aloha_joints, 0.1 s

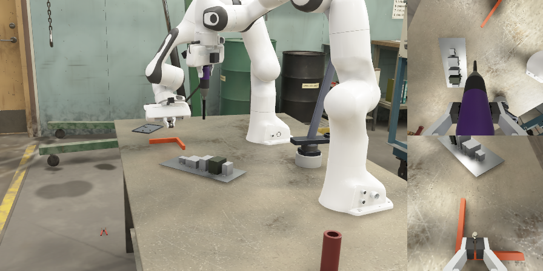R joints -11 20 -6 137 56 61 24, 482 -373 845, -6 75 -66, 100 7 -1, 3. L joints 51 10 8 105 -1 66 10, 382 -154 1102, 0 -1 -100, -75 -66 0, 37. Camera 793 1525 1346, -23 -93 -27, -97 23 1
[0.883, 0.173, 0.135, 1.825, -0.021, 1.145, 0.172, 0.46, -0.190, 0.350, -0.104, 2.391, 0.974, 1.070, 0.422, 0.03]

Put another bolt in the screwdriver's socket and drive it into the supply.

[0.883, 0.172, 0.135, 1.823, -0.022, 1.147, 0.173, 0.00, -0.212, 0.352, -0.058, 2.429, 1.049, 1.207, 0.367, 0.07]
